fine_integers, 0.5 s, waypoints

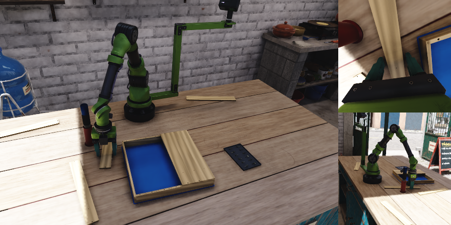R 265 -230 16, 0 0 -100, 26 97 0, 60. Camera 1088 -319 751, -76 35 -55, 39 92 5
26472,-22986,1600,-4122,-31117,-16,5958

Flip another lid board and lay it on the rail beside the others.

26478,-22995,1618,-4124,-31116,-3,3448
